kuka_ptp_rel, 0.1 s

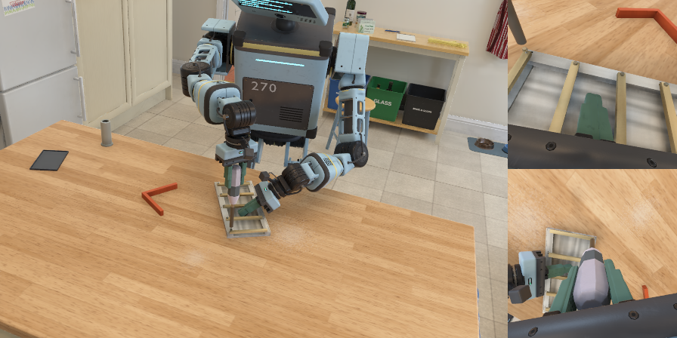R joints 109 3 -84 45 84 -92 -2, 638 -62 960, 0 0 -100, 69 -73 0, 33. L joints 50 12 -43 85 56 -53 142, 522 -45 779, 27 -74 -61, -94 -34 0, 0. Torso joints 442. Base. Camera 1815 101 1665, -87 -8 -48, -14 99 8

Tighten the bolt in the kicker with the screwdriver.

R: GRIP(0.3)
